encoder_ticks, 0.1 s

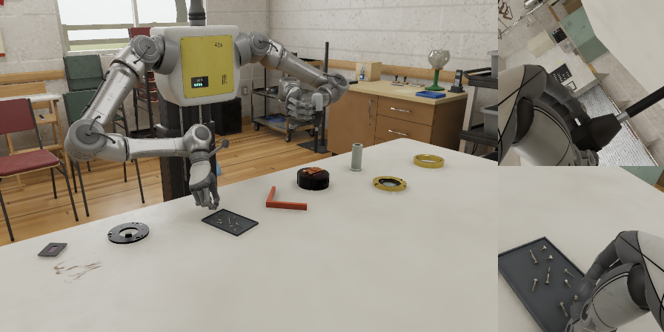R joints 32 51 -83 131 -2 -98 144, 476 -194 31, 25 23 -94, 68 -73 0, 0, tips 18 39 122, 19 63 124, 7 47 80, -11 44 71. L joints 28 60 -64 141 -34 -54 -3, 538 153 288, 98 18 -11, -17 98 5, 27, tips 15 -27 134, 25 -71 135, 6 -71 135, -11 -70 131. Torso joints 735. Base. Camera 1480 -739 583, -78 52 -35, 56 83 -2
2414,2628,1100,3533,2024,938,3682,0,18,39,122,19,63,124,7,47,80,-11,44,71,2365,2730,1322,3647,1665,1436,2013,27,15,-27,134,25,-71,135,6,-71,135,-11,-70,131,735,0,0,2048

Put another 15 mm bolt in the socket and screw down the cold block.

2416,2613,1098,3507,2023,952,3678,1,18,38,122,19,64,124,7,47,79,-11,44,71,2366,2730,1322,3648,1665,1435,2013,13,15,-57,124,23,-56,130,6,-63,132,-11,-66,130,736,0,0,2048
